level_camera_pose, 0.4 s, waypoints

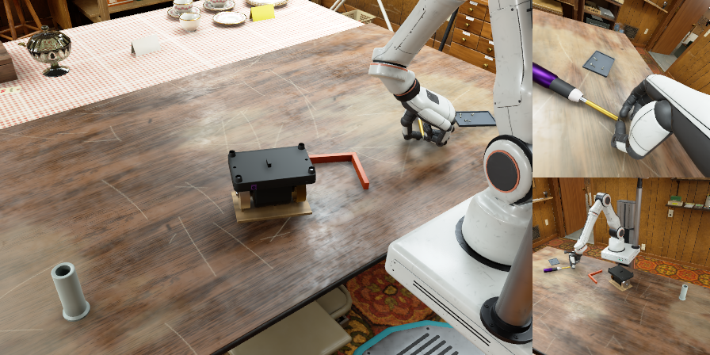R 426 763 1189, 1 98 19, 100 0 -8, 1, tips 24 50 154, 25 83 157, 9 62 105, -14 57 94, -30 55 85. Camera 766, 0 60 80, 100 0 0
R606691547501598519600500492001t500500500i500500500m500500500r500500500l500500500

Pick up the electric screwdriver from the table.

R606688547501598519600500492002
